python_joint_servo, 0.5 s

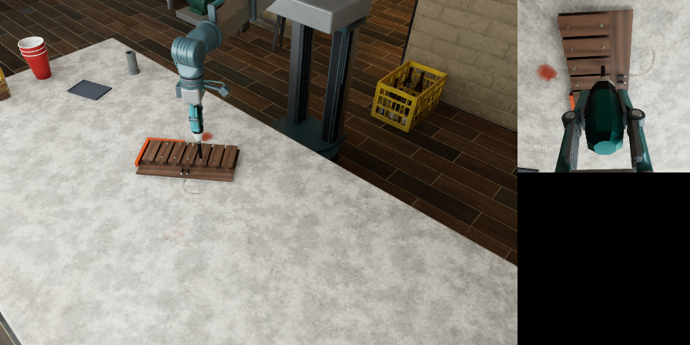R joints -18 89 187 187 0 -88 71, 847 260 172, 2 0 -100, 80 60 2, 33. Torso joints 685. Base. Camera 1465 1122 936, -52 -51 -68, -70 72 0
arm.servo_j([-0.317, 1.553, 0.187, 0.187, -0.003, -1.534, 1.244])
arm.gripper.move(0.033)
torso.move(0.685)
base.move(0.000, 0.000, 0.000)

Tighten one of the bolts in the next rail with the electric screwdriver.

arm.servo_j([-0.316, 1.551, 0.187, 0.187, -0.003, -1.532, 1.244])
arm.gripper.move(0.015)
